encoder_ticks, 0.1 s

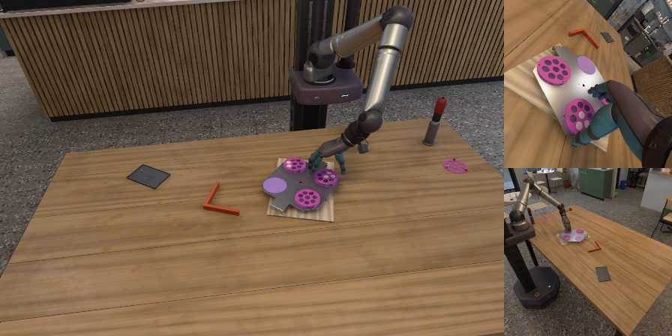R joints -37 58 -43 97 0 48 107, 504 -70 69, -3 -1 -100, -21 -98 2, 96, tips 15 -9 124, 21 103 125, 4 103 125, -13 104 121, -28 99 105. Torso joints 670. Base. Camera 1454 -401 877, -78 5 -62, 10 99 -4
1630,2703,1556,3155,2047,2599,3264,96,15,-9,124,21,103,125,4,103,125,-13,104,121,-28,99,105,670,0,0,2048

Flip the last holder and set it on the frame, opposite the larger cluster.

1627,2688,1549,3157,2042,2611,3258,96,15,-9,124,21,103,125,4,103,125,-13,104,121,-29,102,103,670,0,0,2048
